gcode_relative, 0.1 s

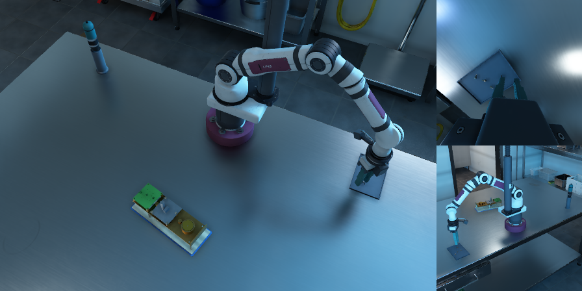R 37 475 41, -3 -1 -100, 77 -64 -2, 20. Camera 804 348 1128, -52 -25 -82, -44 90 0

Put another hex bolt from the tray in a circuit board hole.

G91 G1 X-5.3 Y1.1 Z-0.7 A0.2 B-0.5 C1.1 S20.1
